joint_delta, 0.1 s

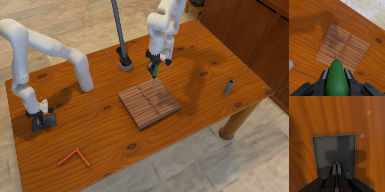R joints -65 36 -3 123 13 19 129, 218 -674 789, -1 -8 -100, 98 -21 0, 2. L joints 21 18 -30 86 9 77 -81, 373 37 1073, 1 -2 -100, 50 -87 2, 37. Camera 1078 -391 1966, -51 27 -82, 45 89 1

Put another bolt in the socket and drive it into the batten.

R500494499502500504499498 L500499500499500502500463
